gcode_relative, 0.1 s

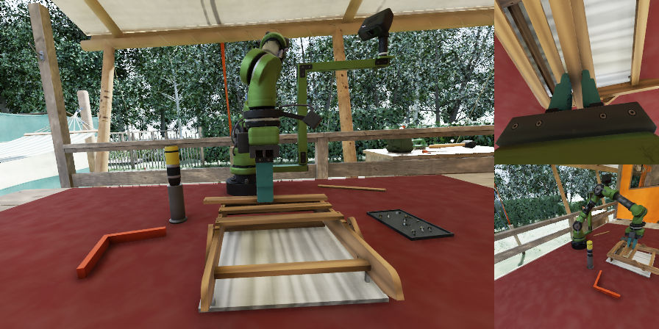R 447 51 120, 0 0 -100, 100 0 0, 21. Camera 864 39 243, -99 -4 -16, -4 100 -5

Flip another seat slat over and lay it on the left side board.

G91 G1 X-1.8 Y6.3 Z-4.8 A-0.2 B-0.1 C0.8 S0.0
